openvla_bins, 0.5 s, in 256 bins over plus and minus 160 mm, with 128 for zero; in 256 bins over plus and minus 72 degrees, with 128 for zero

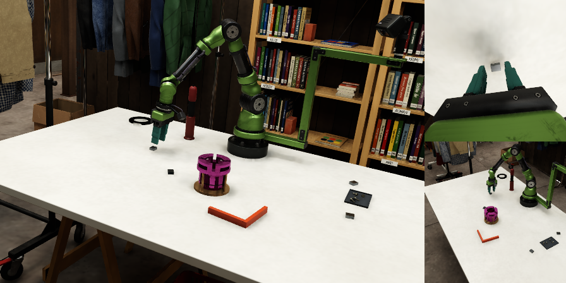R -213 -10 1783, -22 90 37, -41 26 -87, 41. Camera 633, 9 -94 -32

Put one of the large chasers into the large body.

126 140 133 128 131 129 111
